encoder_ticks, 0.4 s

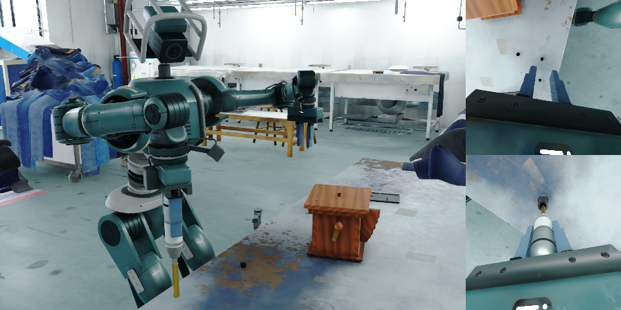R joints 115 69 -108 61 -85 99 -59, 457 -579 292, 0 0 -100, 76 -64 0, 32. L joints 85 60 -69 116 -85 106 -44, 399 260 272, 0 0 -100, -98 17 0, 25. Torso joints 385. Base. Camera 946 -1248 623, -46 85 -24, 88 47 -2
3362,2838,821,2744,1080,3179,1376,32,3020,2729,1263,3364,1084,3258,1549,25,385,0,0,2048

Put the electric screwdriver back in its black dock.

3345,2857,820,2766,1080,3158,1380,0,3020,2730,1263,3364,1084,3257,1548,25,385,0,0,2048
